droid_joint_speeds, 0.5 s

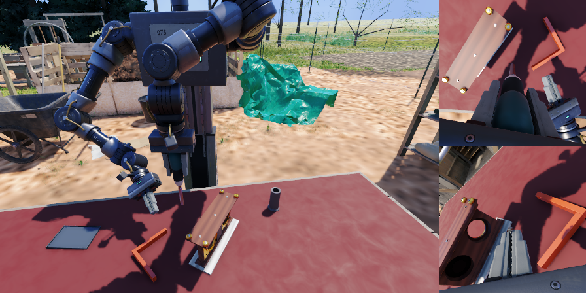R joints 36 31 -100 94 32 -27 -98, 505 -66 124, 73 52 -44, 28 -82 -50, 2. L joints 103 1 -122 85 -59 15 -4, 541 46 313, 0 0 -100, 2 -100 0, 34. Torso joints 911. Base. Camera 1036 199 665, -88 -5 -48, -5 100 -2

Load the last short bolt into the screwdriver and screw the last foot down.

[0.00, -0.51, -0.19, -0.60, 0.50, 0.33, -0.93, 1.00, -0.02, -0.02, -0.01, -0.03, 0.00, 0.00, -0.01, 0.78, -0.001, 0.000, 0.000, 0.000]
